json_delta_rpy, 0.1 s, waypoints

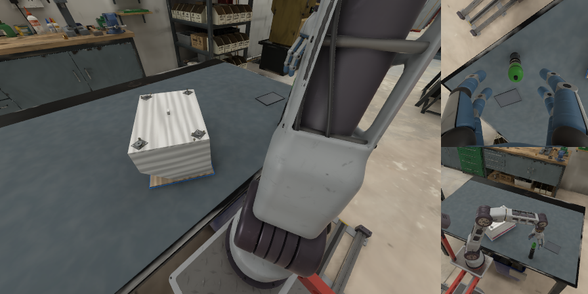R 557 -456 252, 0 0 -100, 49 87 0, 93, tips 19 -57 150, 18 52 151, -18 52 151, -18 -52 151. Base. Camera 311 138 439, 53 -45 -72, -65 -76 0

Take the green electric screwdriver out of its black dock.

{"arm": {"position": {"x": -0.9, "y": 2.1, "z": -10.0}, "grip": 0.27, "thumb": {"thumb_x": 0.0, "thumb_y": 28.0, "thumb_z": -2.0}, "index": {"index_x": 0.0, "index_y": -42.0, "index_z": -6.0}, "middle": {"middle_x": 0.0, "middle_y": -42.0, "middle_z": -6.0}, "ring": {"ring_x": 0.0, "ring_y": 41.0, "ring_z": -6.0}}, "base": {"forward": -0.1, "left": -0.9, "turn_left": 0.0}}
